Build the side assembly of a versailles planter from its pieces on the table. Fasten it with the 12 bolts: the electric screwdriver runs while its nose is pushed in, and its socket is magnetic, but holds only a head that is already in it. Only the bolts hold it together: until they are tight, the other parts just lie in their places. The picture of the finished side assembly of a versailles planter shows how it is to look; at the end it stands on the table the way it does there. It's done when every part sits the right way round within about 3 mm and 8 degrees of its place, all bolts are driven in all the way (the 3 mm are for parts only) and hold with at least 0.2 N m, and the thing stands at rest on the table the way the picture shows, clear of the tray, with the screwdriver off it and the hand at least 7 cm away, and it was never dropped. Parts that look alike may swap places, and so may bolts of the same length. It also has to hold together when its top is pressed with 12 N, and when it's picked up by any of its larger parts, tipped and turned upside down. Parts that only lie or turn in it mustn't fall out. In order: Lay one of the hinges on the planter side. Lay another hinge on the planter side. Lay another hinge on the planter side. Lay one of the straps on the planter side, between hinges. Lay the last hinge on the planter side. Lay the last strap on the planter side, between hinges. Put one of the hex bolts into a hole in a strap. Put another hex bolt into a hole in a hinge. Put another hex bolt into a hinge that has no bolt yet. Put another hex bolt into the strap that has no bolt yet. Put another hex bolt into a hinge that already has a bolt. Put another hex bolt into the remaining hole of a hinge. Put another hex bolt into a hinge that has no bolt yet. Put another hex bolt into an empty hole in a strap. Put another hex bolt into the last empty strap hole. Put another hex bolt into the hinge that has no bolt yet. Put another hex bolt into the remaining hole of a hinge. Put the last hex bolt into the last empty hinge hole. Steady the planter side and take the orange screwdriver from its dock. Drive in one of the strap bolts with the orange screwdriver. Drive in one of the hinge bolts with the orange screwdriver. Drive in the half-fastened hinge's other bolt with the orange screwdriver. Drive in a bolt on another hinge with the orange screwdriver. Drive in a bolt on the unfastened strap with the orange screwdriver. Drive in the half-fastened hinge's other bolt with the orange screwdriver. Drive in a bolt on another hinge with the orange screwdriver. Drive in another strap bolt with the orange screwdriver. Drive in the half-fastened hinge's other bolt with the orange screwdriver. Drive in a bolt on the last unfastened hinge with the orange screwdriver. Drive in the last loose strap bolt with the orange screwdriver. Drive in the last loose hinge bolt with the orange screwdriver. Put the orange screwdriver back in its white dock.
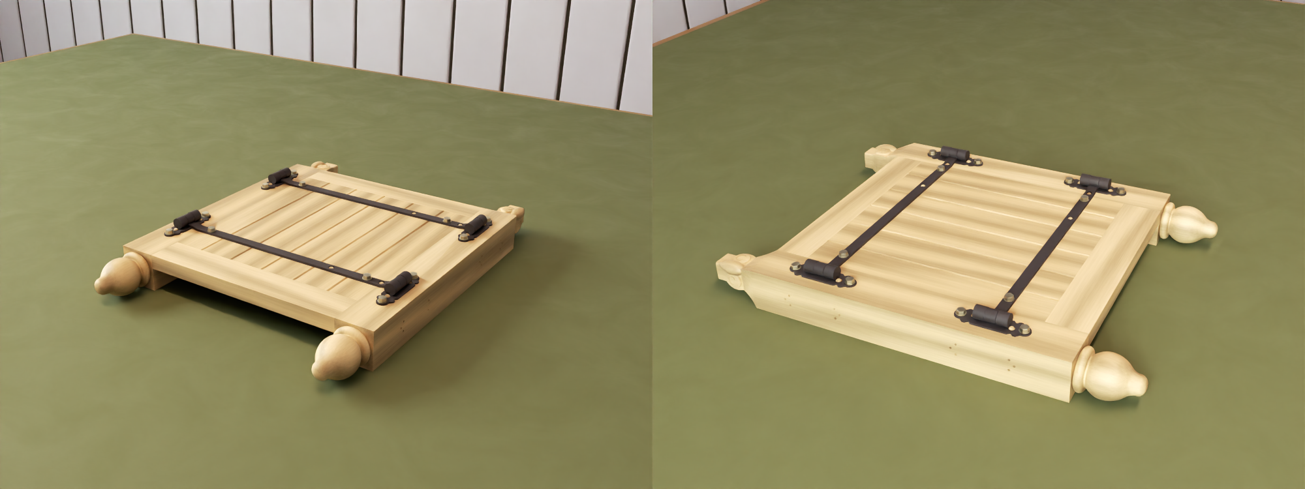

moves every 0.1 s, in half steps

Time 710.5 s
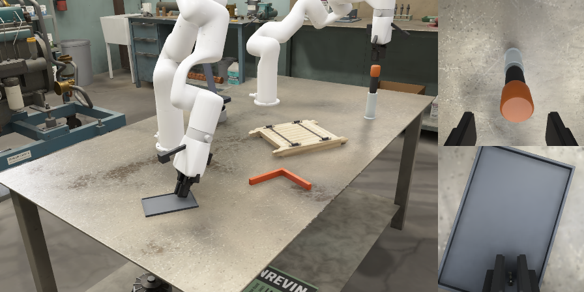C523 R472642505467591477442500582015e493517593 L662583665500600500437500423062e613539757

hold
hold
hold
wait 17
R500496500498500502500
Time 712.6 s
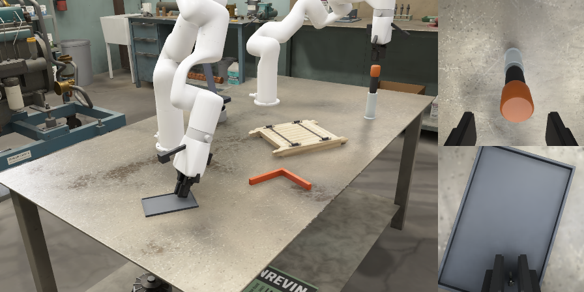C523 R472642505467591477442500582012e493517593 L662583665500600500437500423062e613539757

R500488502496500504500
R502486504492500512500
R502488502487500522500
R506490504477500535508
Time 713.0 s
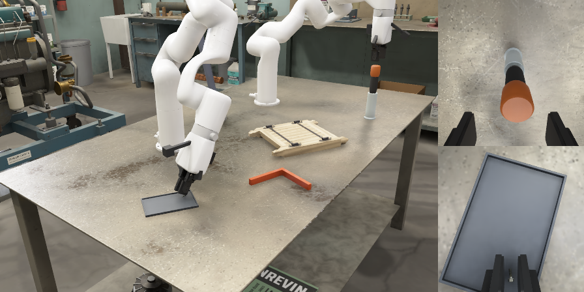C523 R472639505457585470442500582012e499521599 L662583665500600500437500423062e613539757

R506490504471500543500
R510492506469500545500
R508492504471500543500
R504496504475500537500
